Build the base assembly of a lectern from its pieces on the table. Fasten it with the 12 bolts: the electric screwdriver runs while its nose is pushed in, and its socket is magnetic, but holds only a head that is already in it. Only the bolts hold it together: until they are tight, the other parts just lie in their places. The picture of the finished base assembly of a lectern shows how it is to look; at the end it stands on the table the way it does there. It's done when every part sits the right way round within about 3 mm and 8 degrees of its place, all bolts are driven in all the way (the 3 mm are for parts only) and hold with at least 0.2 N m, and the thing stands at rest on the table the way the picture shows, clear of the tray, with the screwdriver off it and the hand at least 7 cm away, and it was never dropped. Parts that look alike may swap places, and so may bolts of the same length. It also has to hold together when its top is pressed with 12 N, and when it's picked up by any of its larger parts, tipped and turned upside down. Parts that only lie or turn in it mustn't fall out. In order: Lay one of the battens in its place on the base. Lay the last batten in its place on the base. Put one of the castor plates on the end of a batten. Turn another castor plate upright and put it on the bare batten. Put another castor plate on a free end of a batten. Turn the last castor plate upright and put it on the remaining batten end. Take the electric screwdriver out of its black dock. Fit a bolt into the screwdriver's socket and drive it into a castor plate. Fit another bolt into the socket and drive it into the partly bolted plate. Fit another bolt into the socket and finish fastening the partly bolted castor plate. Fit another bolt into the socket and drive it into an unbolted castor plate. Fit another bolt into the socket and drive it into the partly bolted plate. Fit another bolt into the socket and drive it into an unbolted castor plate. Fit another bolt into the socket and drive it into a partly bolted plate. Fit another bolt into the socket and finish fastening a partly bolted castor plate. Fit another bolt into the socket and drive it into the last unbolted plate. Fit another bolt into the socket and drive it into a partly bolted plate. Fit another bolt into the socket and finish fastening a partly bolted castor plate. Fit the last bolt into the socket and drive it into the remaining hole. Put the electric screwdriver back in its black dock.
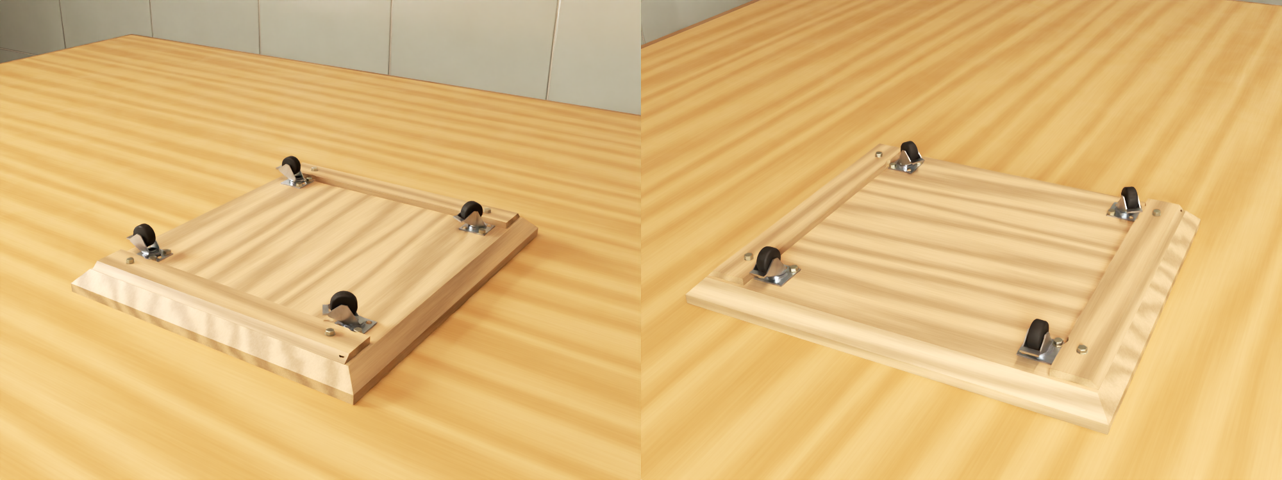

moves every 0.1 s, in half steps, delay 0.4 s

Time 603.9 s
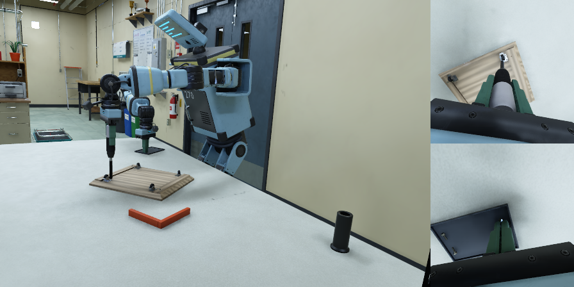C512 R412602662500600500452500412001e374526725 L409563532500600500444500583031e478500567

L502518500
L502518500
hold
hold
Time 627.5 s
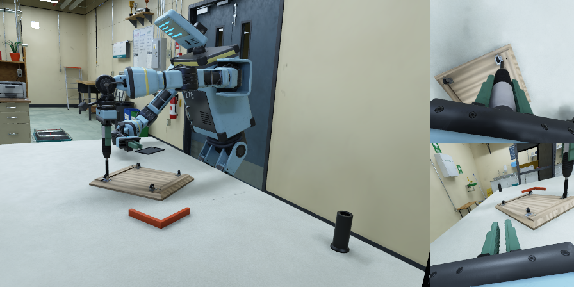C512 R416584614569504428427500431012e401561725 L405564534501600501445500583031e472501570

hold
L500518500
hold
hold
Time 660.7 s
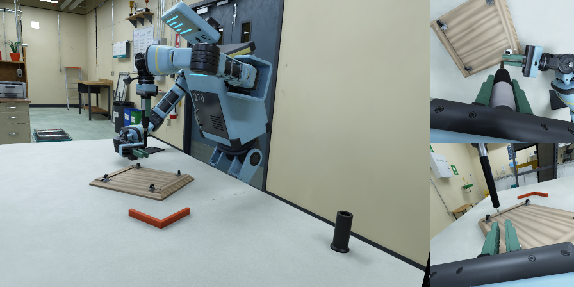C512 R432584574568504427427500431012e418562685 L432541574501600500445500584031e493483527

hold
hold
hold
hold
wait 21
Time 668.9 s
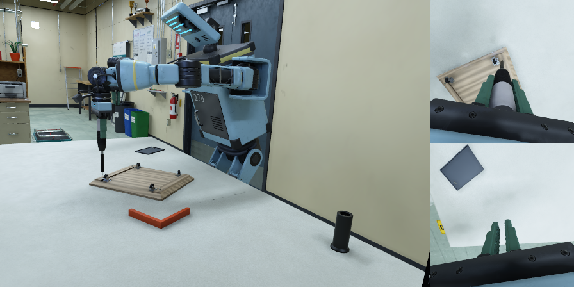C512 R367542681499600500427499431012e398500751 L401559534501600500444500583031e477498538

hold
hold
hold
hold
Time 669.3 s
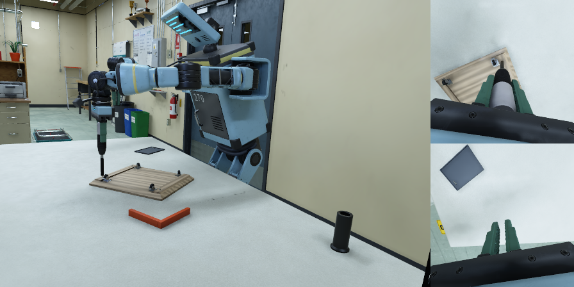C512 R367542681499600500427499431012e398500751 L401562534500600500444500583031e477499538

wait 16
L500500500
L500504500
L502508500
L502510500
L500514500e498500504
L500516500
L500516500
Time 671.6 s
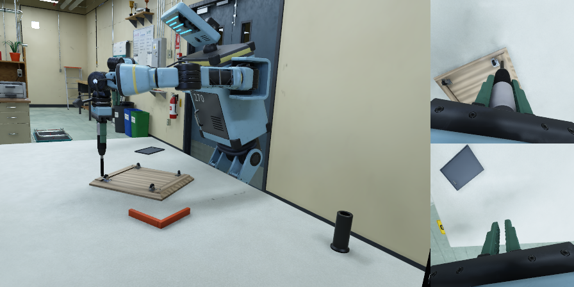C512 R367542681499600500427499431012e398500751 L401562534500600500444500583031e477499538

L500518500
hold
L502516500
hold
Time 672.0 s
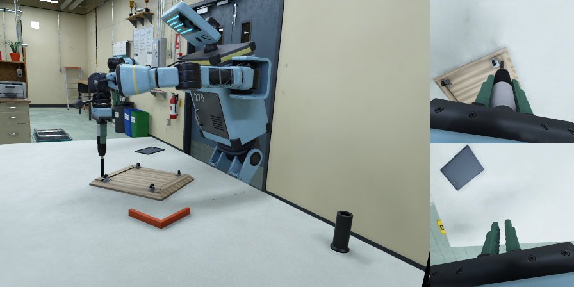C512 R367542681499600500427499431012e398500751 L401563534500600500444500583031e477499539

hold
hold
L500516500
hold
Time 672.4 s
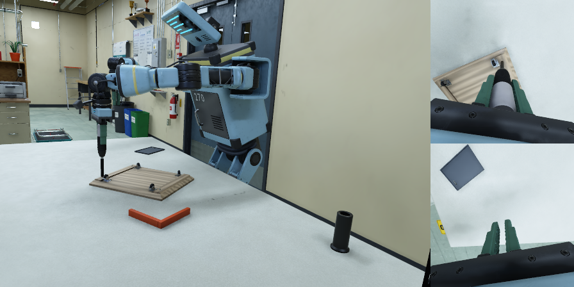C512 R367542681499600500427499431012e398500751 L401563534500600500444500583031e477499539

L502516500
hold
L502516498
L500518500
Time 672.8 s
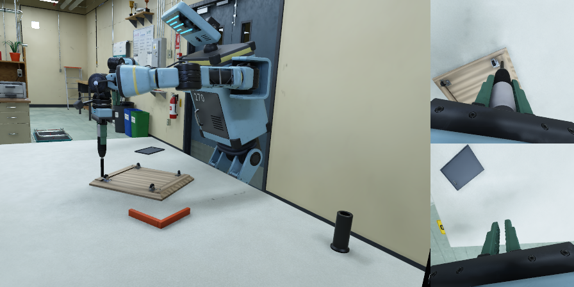C512 R367542681499600500427499431012e398500751 L401564534500600500444500583031e477499539

hold
hold
hold
L500518498
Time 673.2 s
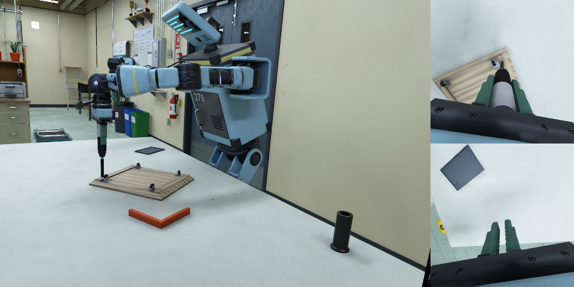C512 R367542681499600500427499431012e398500751 L401564534500600500444500583031e477499539

hold
hold
L502518500
hold
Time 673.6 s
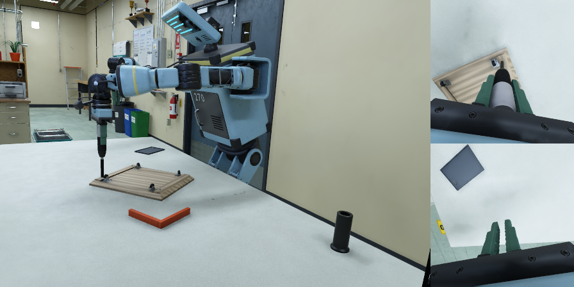C512 R367542681499600500427499431012e398500751 L401564534500600500444500583031e477499539

hold
L500518500
hold
L500518500
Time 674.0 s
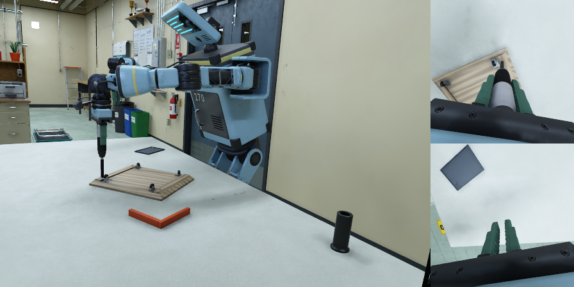C512 R367542681499600500427499431012e398500751 L401564534500600500444500583031e477499539

hold
L502518498
L502520498
hold
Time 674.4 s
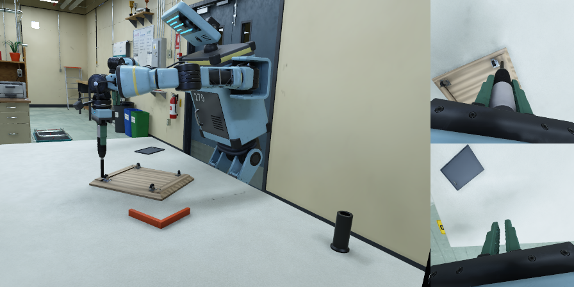C512 R367542681499600500427499431012e398500751 L401564534500600500444500583031e477500539

L500520500
hold
hold
hold
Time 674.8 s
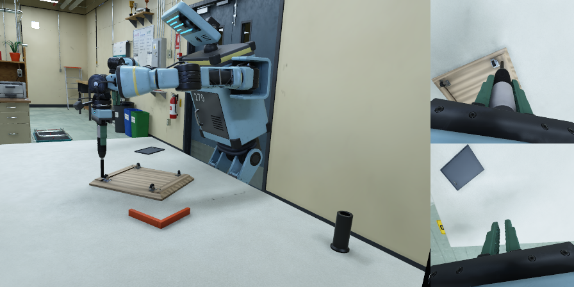C512 R367542681499600500427499431012e398500751 L401564534500600500444500583031e477500539

hold
hold
hold
hold
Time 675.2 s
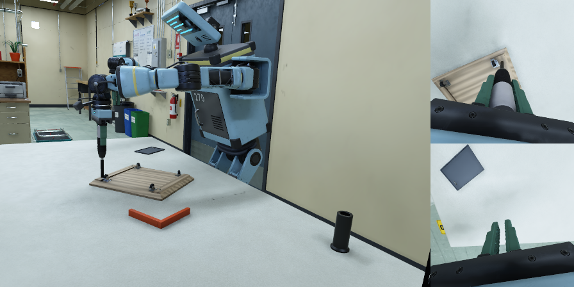C512 R367542681499600500427499431012e398500751 L401564534500600500444500583031e477500539

hold
hold
hold
hold
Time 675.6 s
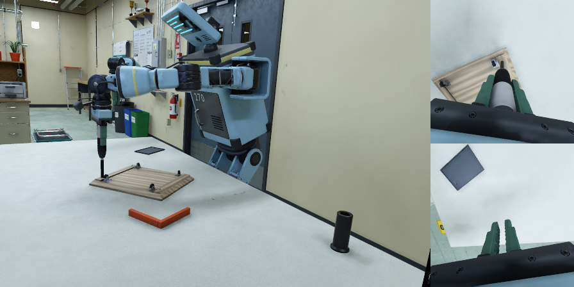C512 R367542681499600500427499431012e398500751 L401564534500600500444500583031e477500539

hold
hold
hold
hold
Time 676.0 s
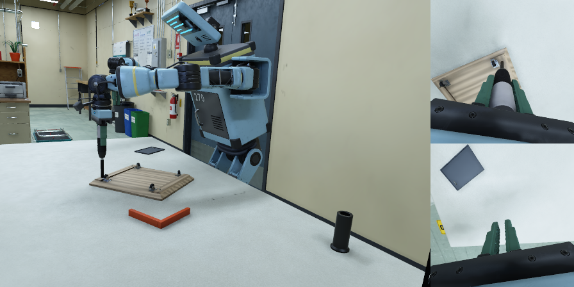C512 R367542681499600500427499431012e398500751 L401565534500600500444500583031e477500539

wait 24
R498500498 L502516500
R498494498 L502510500
R500490498500504500503 L502498500
R504490498500512500500 L502476500
R512498495500524500494 L502456500
R520512495500542500500 L500426500
R526530492500558500500 L498418504
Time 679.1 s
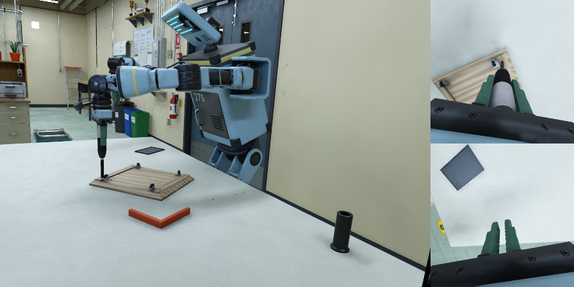C512 R367541681499600500427499432013e398500751 L401564534500600500444500583031e477499539

R531546490500570500500 L498432502
R535556488500576500500 L500454500e498472504
R535560488500578500500
R535560488500578498500 L502502500
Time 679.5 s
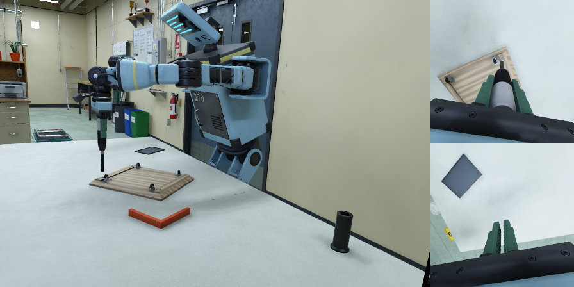C512 R370542680499600500413499451007e398500751 L401553534500600500444500583031e478493538

R535560490500580498500 L502520500
R535556490500580500500 L500520498
R535558490500580500500 L500512500
R535560490500580500500
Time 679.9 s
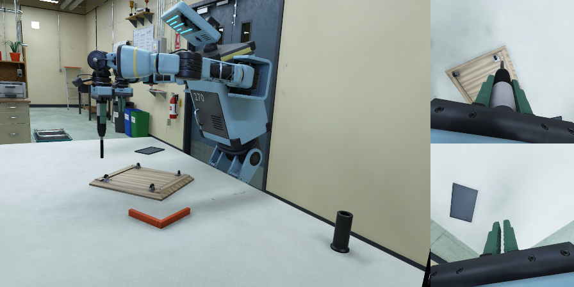C512 R377554677499600500400499506007e399504751 L401545534500600500444500583031e478490538

R535562490500578500500
R535562490500578500500
R535562490500580500500e497522490
R535562490500580502500
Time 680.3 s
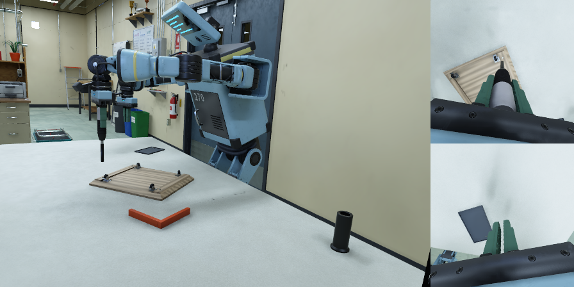C512 R385567675500600500421500562007e399508751 L401548534501600500444500583031e478491538

R533560488500580502500
R533558490500578500500
R530552492498570500500
R526542494500558500500 L500500500
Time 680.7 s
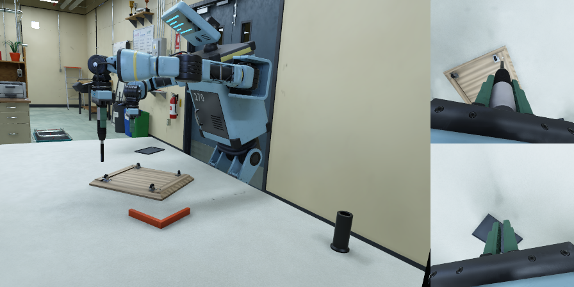C512 R393581673500600500470500595007e399514748 L401548534500600500444500583031e478492538

R520528495500540500500
R512518497500526500500
hold
R502502500
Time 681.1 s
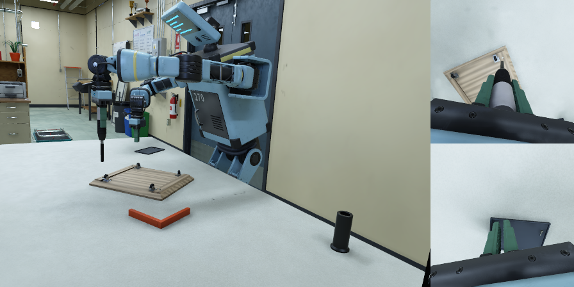C512 R400593671500600500524500597007e399521746 L401548534500600500444500583031e478492538

R500500500500500500500
hold
hold
hold
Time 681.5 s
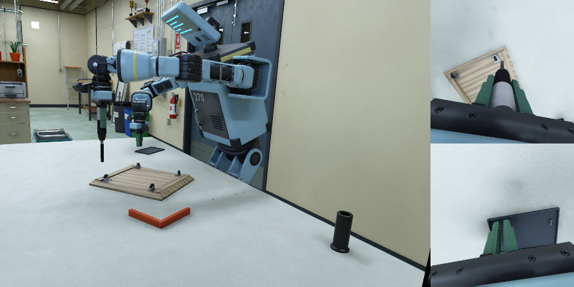C512 R402596670500600500540500592007e400523745 L401548534500600500444500583031e478492538

B493499500
B479496500
B464493500
B454491500
B452491500
B460492500
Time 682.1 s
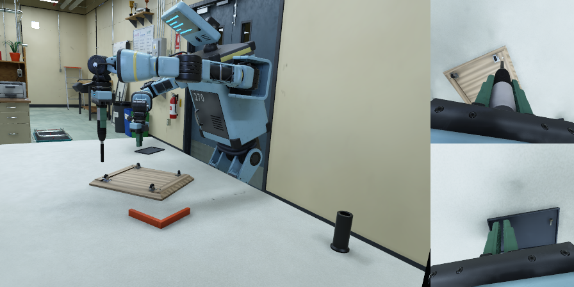C512 R403596671501600500540499592007e402523748 L401549535501600501444500583031e480492541

B475495500
hold
hold
hold
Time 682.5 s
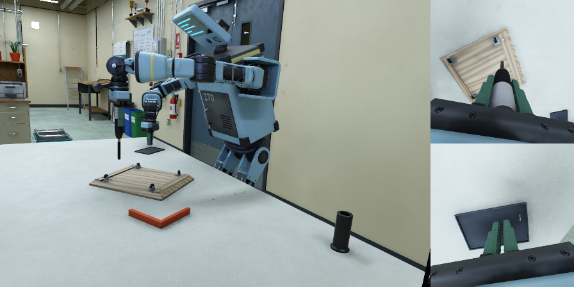C512 R418596686500600500540500592007e417523762 L417547550500600500444500583031e495492555

hold
hold
hold
hold
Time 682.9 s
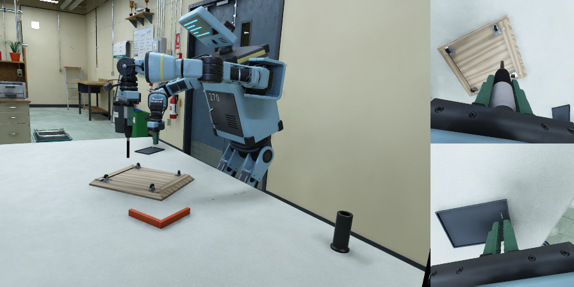C512 R420596688500600500540500592007e418523763 L419548552501600500444500583031e496492556

hold
hold
hold
hold
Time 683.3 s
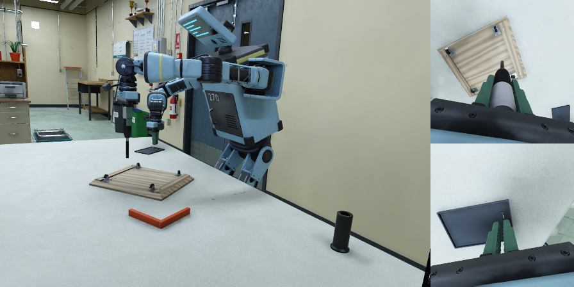C512 R421596688500600500540500592007e418523763 L419548552500600500444500583031e496492556

hold
hold
hold
hold
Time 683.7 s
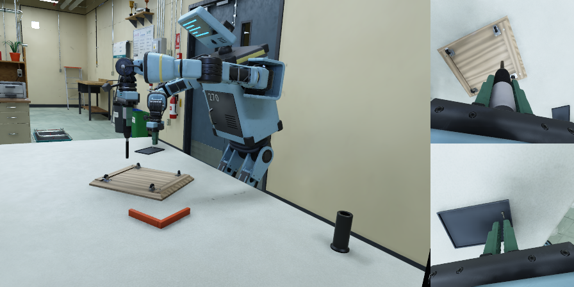C512 R420596688500600500540500592007e418523763 L419548552500600500444500583031e496492556

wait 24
R500502500
R500506500500504500500
R498512502500508500500
R498518504500510500500
R498520504500508500500
R500520502
R500518500500502500500
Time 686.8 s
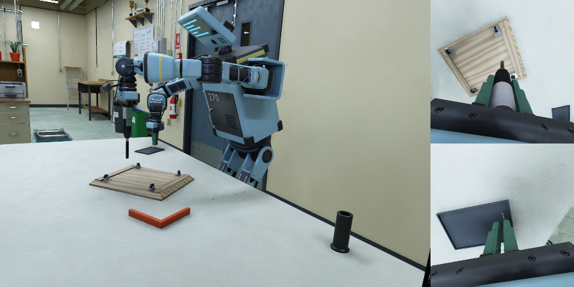C512 R420597688500600500542500591007e418523763 L419548552500600500444500583031e496492556

R500514500
R500510500
hold
hold
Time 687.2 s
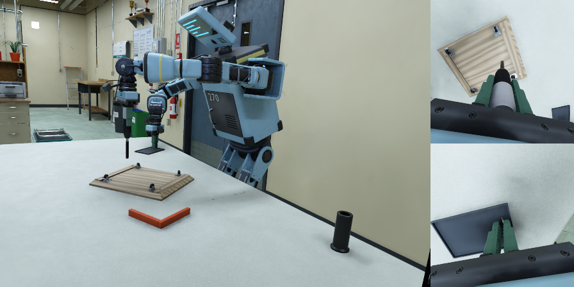C512 R420602689500600500546500589007e419525763 L419548552500600500444500583031e496492556

hold
hold
hold
hold
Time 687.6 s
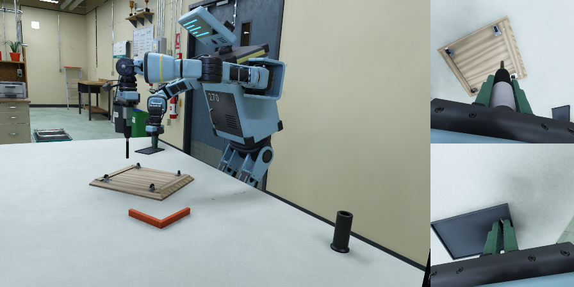C512 R420602689500600500546500589007e419525763 L419548552500600500444500583031e496492556

hold
R500506500
R500500500
R500490500
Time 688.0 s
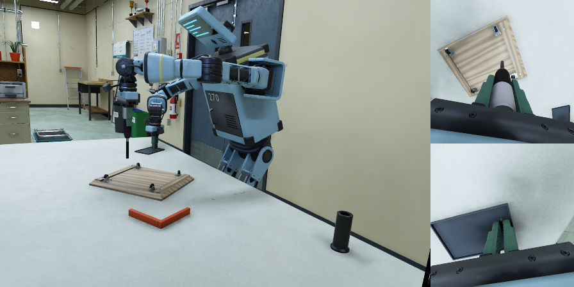C512 R420602689500600500546500589007e419525763 L419548552500600500444500583031e496492556

R500476502
R500470502
R500476500
R500486500
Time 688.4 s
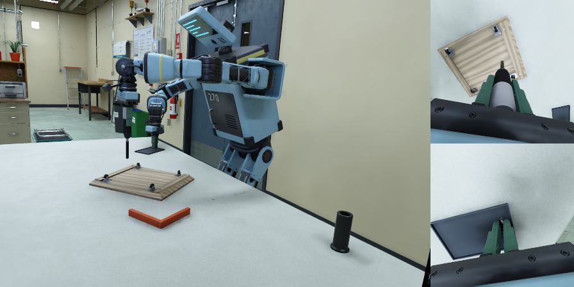C512 R420601689500600500546500589007e419525763 L419548552501600500444500583031e496492556

hold
hold
hold
hold
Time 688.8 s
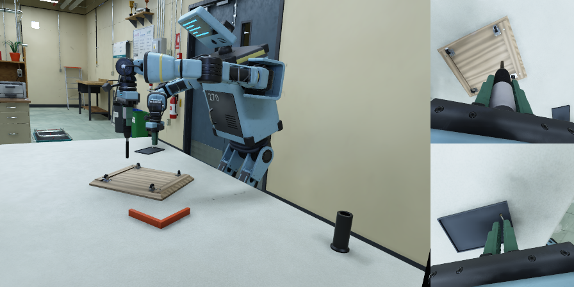C512 R420596689500600500546500589007e418523764 L419548552500600500444500583031e496492556

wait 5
R502502500
R502502498
R504500498
hold
R502500500
hold
hold
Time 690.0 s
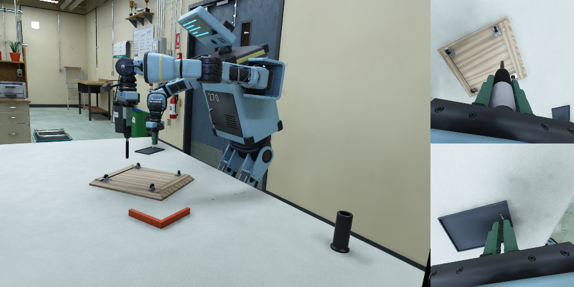C512 R420596689500600500546500589007e418523764 L419548552500600500444500583031e496492556

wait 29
R500502500500500500503
R500506500
R498510500500498500500
R498516502500496502500
R498522502500496502500
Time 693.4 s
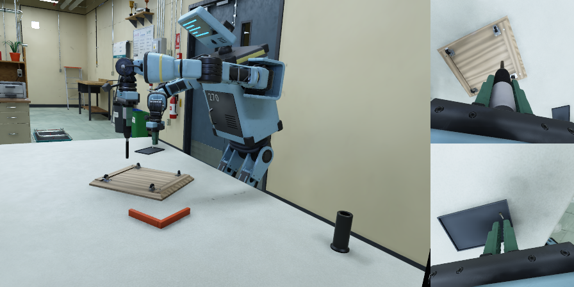C512 R420596689500600500546500589009e418524764 L419548552500600500444500583031e496492556

R500522502
R502518500
R500514500
R500510500
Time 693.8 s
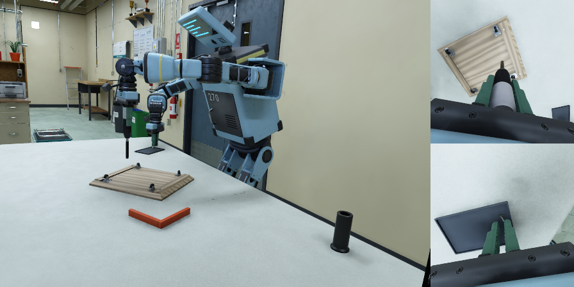C512 R420600689499600500544500590010e419525763 L419548552500600500444500583031e496492556

hold
hold
hold
hold
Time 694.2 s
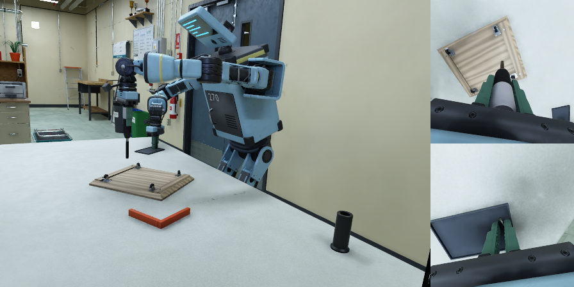C512 R420602689500600500544500590010e419526763 L419548552500600500444500583031e496492556

hold
hold
hold
R500506500500500500490
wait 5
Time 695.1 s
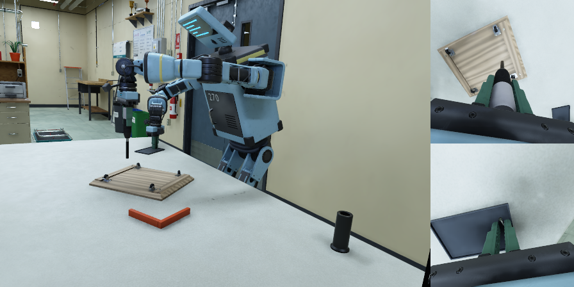C512 R420602689500600500544500590002e419526763 L419548552500600500444500583031e496492556

hold
hold
hold
hold
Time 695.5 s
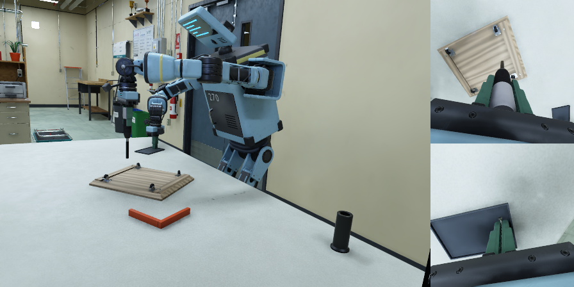C512 R420602689500600500544500590002e419526763 L419548552500600500444500583031e496492556

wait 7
R500502500 L500498502
R500496500498500500500 L504498506
R502486494496494498500 L509494512
R505474484494484496500 L515492519
R510474465488470493500 L522492527
R517478447481456489500e487496483 L526494531
R522484429473444488500 L524492535
R525488414467436486500 L524492535
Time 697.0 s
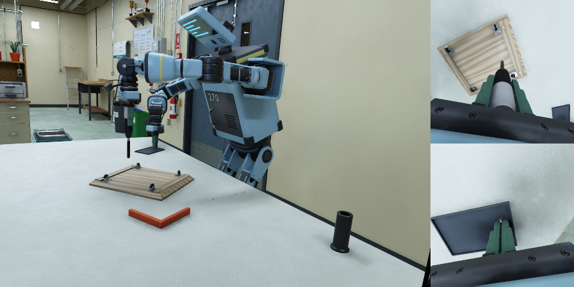C512 R421599687501600497539502592002e419525763 L421547555500600500444500583031e498491554

R527490408463432488500 L524490535
R527490410457432493500 L526490535
R527490412454432495500 L526488536e515488491
R529490412452434499500 L526488535
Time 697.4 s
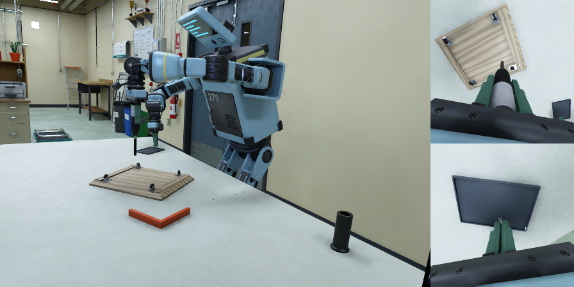C512 R425596672515597482501518598002e416526758 L426546562500600500444500583031e503490550

R529490412448438503500 L526488535
R531492414446440505500 L528492532
R529488414442444509500 L526488533
R529488412441446514500 L524490535
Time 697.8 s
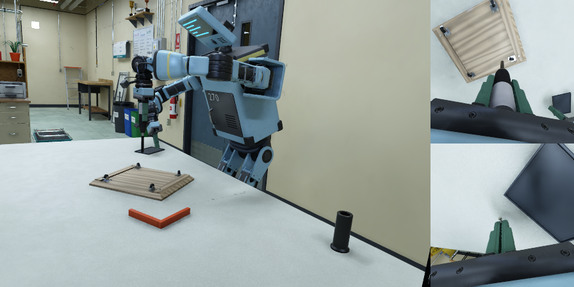C512 R431593653533587463456548575002e414531748 L432544569500600500444500583031e506488548

R527488412439450516500 L524492535e508488496
R525486412435454516500 L526490533
R525486414433458518500 L526490533
R527484412431462522500 L524488535
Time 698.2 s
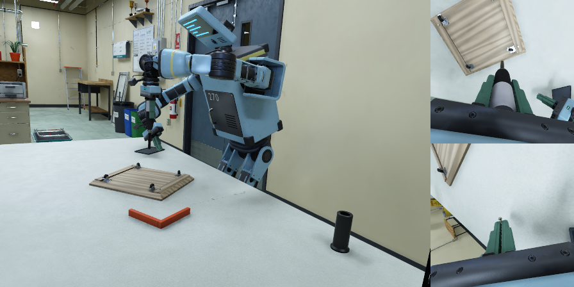C512 R438591633548570447429566525002e416539738 L437542577500600500444500583031e508487547

R527484414429466524500 L524492533
R525484416427470526500 L524492533
R521486423431476526500 L522494529
R520488433439482522500 L517498523
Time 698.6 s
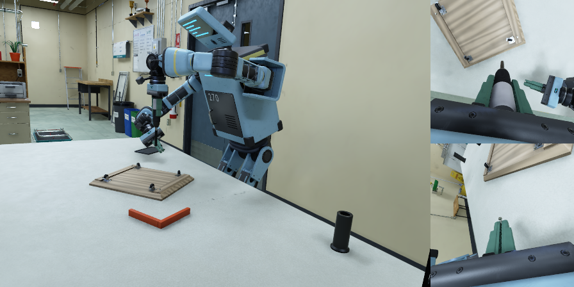C512 R444588614559548435422554469002e422551725 L443540584500600500444500583031e510485546

R515490449451488517500 L511504515
R512494465467492514500 L507506510
R507496480481496509500 L502506506
L502506502
